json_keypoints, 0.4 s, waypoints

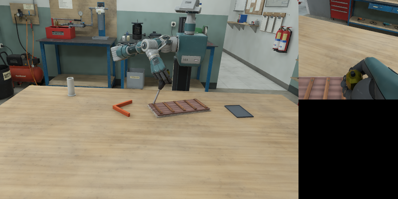R 532 -180 158, -2 49 -87, 100 -2 -3, 0, tips 15 40 121, 24 48 123, 6 50 123, -10 44 55, -22 42 51. Base. Camera 1684 -306 527, -92 2 -38, 1 100 4
{"arm": {"points": [534.0, -238.2, 263.2, 521.8, -179.6, 158.7, 541.8, -179.9, 158.1], "thumb": [14.9, 40.0, 121.5], "index": [23.8, 48.3, 123.2], "middle": [6.3, 50.1, 123.4], "ring": [-10.1, 43.8, 55.2], "little": [-22.0, 42.0, 51.0]}, "base": [0.0, 0.0, 0.000]}

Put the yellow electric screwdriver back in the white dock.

{"arm": {"points": [534.2, -211.0, 282.4, 522.0, -164.5, 172.0, 542.0, -164.9, 171.4], "thumb": [15.7, 68.9, 106.6], "index": [20.5, 39.3, 118.9], "middle": [4.4, 33.9, 112.4], "ring": [-10.0, 42.4, 56.6], "little": [-21.2, 41.3, 51.3]}, "base": [0.0, -0.2, 0.000]}
